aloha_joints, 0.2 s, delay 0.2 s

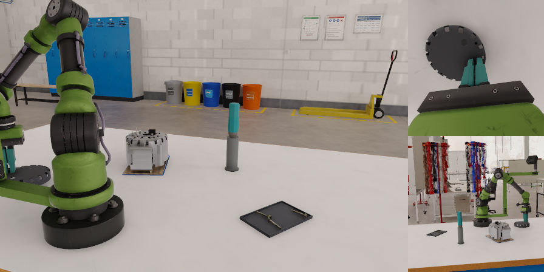R joints -34 34 46 114 -48 54 42, 119 363 48, 0 0 -100, -68 73 0, 7. Camera -504 -452 383, 91 31 -26, 33 -94 1
[-0.593, 0.591, 0.810, 1.987, -0.834, 0.946, 0.739, 0.07]

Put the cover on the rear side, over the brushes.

[-0.573, 0.556, 0.836, 1.975, -0.808, 0.993, 0.695, 0.00]
